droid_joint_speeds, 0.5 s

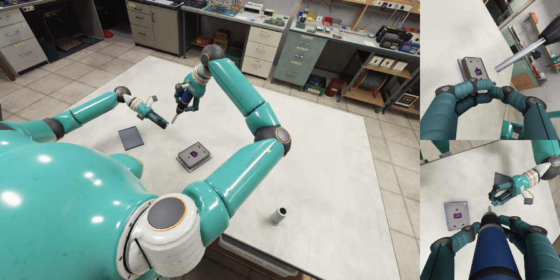R joints 89 46 -47 94 98 -87 2, 490 -18 1068, 2 44 -90, 42 81 41, 27, tips 0 -23 145, 12 21 146, -12 21 146. L joints 43 42 -23 94 105 -68 81, 475 63 921, 0 -90 -43, -61 -33 72, 0, tips 0 5 128, 12 -4 130, -12 -3 130. Torso joints 467. Base. Camera -33 -307 1530, 64 20 -74, 38 -92 8

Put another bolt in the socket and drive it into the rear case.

[0.02, -0.04, -0.01, -0.02, -0.01, 0.00, 0.02, 0.90, 0.000, 0.000, 0.000, 0.000, 0.000, 0.000, 0.000, 0.000, 0.000, 0.00, 0.00, 0.00, 0.00, 0.00, 0.00, 0.00, 1.00, 0.000, 0.000, 0.000, 0.000, 0.000, 0.000, 0.000, 0.000, 0.000, 0.000, 0.000, 0.000, 0.000]
